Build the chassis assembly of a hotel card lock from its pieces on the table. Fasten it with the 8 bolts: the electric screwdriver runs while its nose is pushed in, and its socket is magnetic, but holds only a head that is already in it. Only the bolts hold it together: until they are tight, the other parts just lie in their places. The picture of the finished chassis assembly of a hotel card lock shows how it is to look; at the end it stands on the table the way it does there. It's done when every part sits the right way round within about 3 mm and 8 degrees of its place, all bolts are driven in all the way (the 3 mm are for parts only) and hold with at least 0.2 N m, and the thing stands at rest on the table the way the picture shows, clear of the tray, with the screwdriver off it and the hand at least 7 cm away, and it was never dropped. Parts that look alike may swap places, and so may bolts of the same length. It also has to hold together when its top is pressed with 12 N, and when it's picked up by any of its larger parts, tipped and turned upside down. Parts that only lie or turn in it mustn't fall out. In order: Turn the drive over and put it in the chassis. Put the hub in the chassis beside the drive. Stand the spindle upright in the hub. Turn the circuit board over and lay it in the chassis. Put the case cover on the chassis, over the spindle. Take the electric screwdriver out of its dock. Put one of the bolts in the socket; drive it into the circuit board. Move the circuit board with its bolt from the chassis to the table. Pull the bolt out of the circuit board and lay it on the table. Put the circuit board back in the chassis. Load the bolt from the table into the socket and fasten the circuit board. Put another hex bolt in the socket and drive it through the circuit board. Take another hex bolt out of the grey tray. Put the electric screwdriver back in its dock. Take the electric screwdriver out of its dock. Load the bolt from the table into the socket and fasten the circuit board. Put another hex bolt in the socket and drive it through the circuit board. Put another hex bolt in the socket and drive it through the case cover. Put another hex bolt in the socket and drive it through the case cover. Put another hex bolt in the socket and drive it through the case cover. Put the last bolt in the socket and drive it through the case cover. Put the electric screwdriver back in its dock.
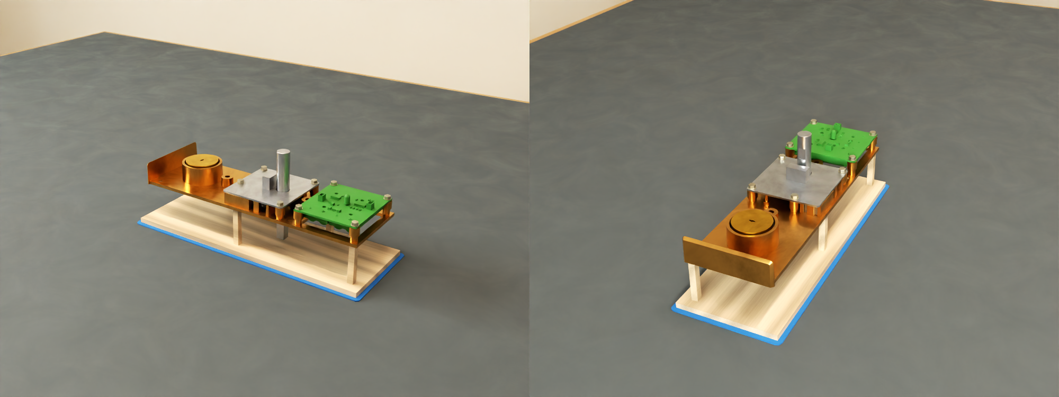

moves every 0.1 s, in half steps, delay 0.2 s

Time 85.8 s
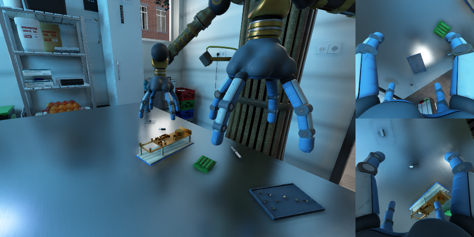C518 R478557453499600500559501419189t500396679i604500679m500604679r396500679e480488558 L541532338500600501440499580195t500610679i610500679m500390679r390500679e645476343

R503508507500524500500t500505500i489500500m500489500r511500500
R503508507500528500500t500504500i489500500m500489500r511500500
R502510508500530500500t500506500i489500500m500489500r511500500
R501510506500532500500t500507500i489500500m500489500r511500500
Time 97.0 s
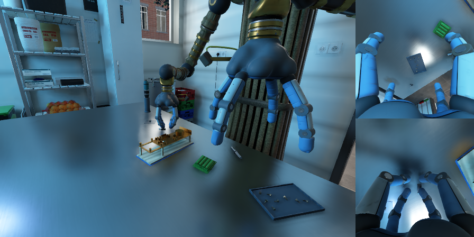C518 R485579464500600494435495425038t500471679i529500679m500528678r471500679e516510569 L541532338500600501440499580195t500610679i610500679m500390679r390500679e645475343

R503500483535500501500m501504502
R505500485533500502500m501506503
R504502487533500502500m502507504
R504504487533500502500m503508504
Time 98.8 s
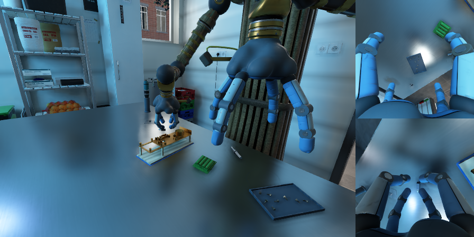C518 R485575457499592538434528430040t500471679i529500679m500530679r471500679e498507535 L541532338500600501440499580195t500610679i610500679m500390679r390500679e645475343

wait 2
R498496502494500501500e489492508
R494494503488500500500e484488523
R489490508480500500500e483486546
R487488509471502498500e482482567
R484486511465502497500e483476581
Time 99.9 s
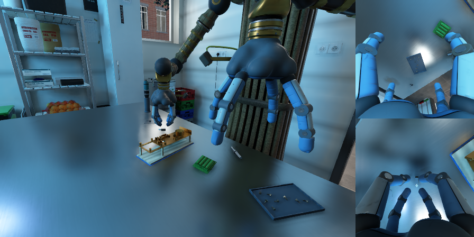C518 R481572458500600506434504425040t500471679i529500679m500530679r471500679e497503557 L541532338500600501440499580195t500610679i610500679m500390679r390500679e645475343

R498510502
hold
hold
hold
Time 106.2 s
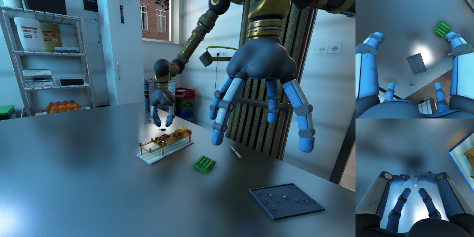C518 R481574458500600499433500426040t500471679i529500679m500530679r470500679e500503562 L541532338500600501440499580195t500610679i610500679m500390679r390500679e645475343

R521516524482500500500
R518516519485500499500
R510512510491500498500
R505510503
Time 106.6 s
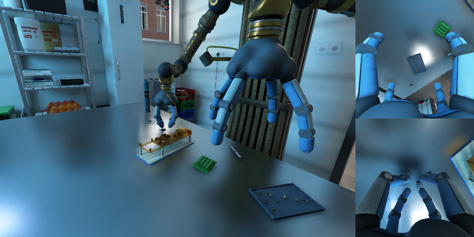C518 R485577462500599488433492426040t500471679i529500679m500530679r470500679e506503573 L541532339500600501440499580195t500610679i610500679m500390679r390500679e645475343

R500508502500500500500
R502504498508500500500
R503502493516500501500
R502500489527500501500
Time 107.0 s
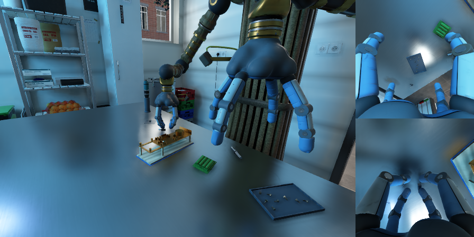C518 R485579462500599489433492426039t500471679i529500679m500529678r470500679e506503572 L541532338500600501440499580195t500610679i610500679m500390679r390500679e645475343

R501500484533500502500
R504502481537500503500m501503502
R504502481537500503500m502505503
R505506483537498503500m503507504
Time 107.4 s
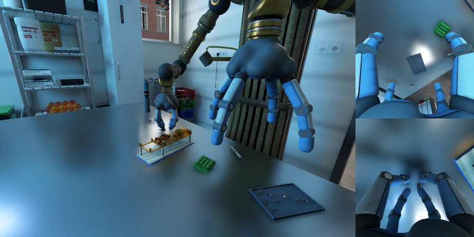C518 R485578459499599511433507426035t500471679i529500679m498525676r470500679e500505556 L541532338500600501440499580195t500610679i610500679m500390679r390500679e645475343

R507508482535500503500m504509505
R507506484527500501500m504510505e474488419
R506502487516500501500m505512506e472482442
R500494492508500500500m502506502e475482466
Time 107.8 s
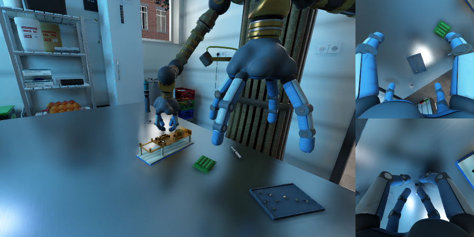C518 R486578455497594534433524430038t500471679i529500679m500528678r471500679e494504536 L541532338500600501440499580195t500610679i610500679m500390679r390500679e645475343

R501482496m501501500e476482482
R502480500m499498499e476482490
R502482500m499497499e478482494
Rm499497499
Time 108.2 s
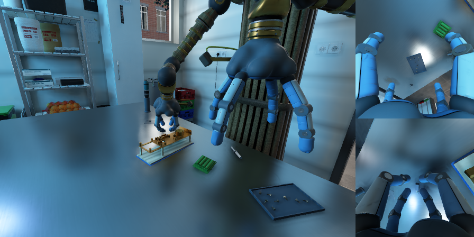C518 R486576454497593538433526431042t500471679i529500679m501532680r471500679e489501532 L541532338500600501440499580195t500610679i610500679m500390679r390500679e645475343

R500496502
hold
hold
hold
hold
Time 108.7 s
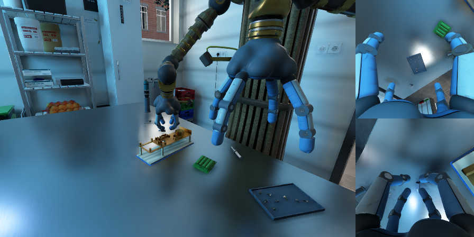C518 R486575454497593538433526431040t500471679i529500679m500530679r471500679e488499532 L541532338500600501440499580195t500610679i610500679m500390679r390500679e645475343

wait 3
R498498502498500500500
R496496503494500499500e488490511
R493492505487498498500e479482529
R489488508477498498500e480480553
R486488511469498496500
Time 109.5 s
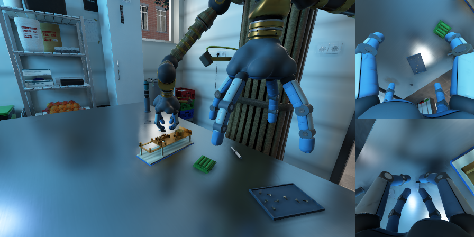C518 R485574454497594533433523429040t500471679i529500679m500530679r471500679e485498535 L541532338500600501440499580195t500610679i610500679m500390679r390500679e645475343

R484488511464498495500
R486492511465498497500
R487500509473500497500
R491506506483500497500
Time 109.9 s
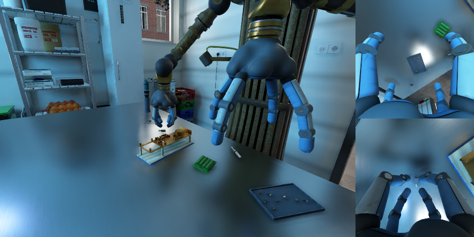C518 R482572455499600509435506424040t500471679i529500679m500530679r471500679e487496553 L541532338500600501440499580195t500610679i610500679m500390679r390500679e645475343

R496510503492500500500
R500508500496500501500
hold
hold
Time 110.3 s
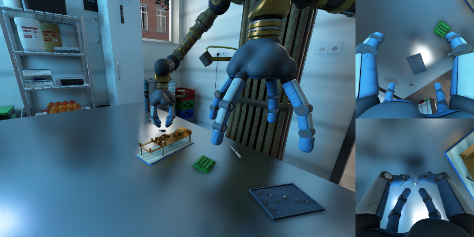C518 R481574455500600501435500424040t500471679i529500679m500530679r470500679e490497559 L541532338500600501440499580195t500610679i610500679m500390679r390500679e645475343

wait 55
R500498502
R500492502
R500482502
R501476504e487490498
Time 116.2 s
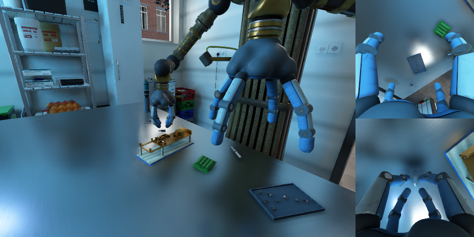C518 R481573455500600501435500424040t500471679i529500679m500530679r470500679e490497559 L541532338500600501440499580195t500610679i610500679m500390679r390500679e645475343

R502474502
R500476502
R500482502
R500490502
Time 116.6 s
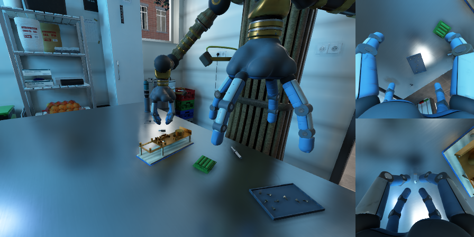C518 R481568455500600500435500424040t500471679i529500679m500530679r471500679e488495560 L541532338500600501440499580195t500610679i610500679m500390679r390500679e645476343

hold
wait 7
Rt500495502i508500503m500505501r492500503
Rt500474507i540500508m500526506r460500508
Rt500450507i570500503m500554506r430500503
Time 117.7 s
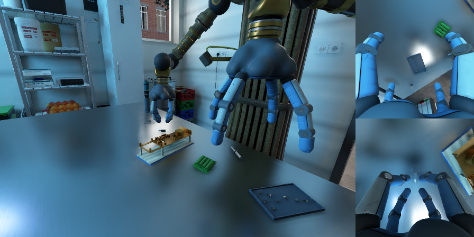C518 R481567455500600501435500424040t500470679i530500679m500530679r470500679e488495560 L541532338500600501440499580195t500610679i610500679m500390679r390500679e645475343

Rt500441501i589500486m500568499r411500486
Rt500449493i576500473m500555493r424500473
Rt500468493i546500476r454500476
Rt500484495m500512496
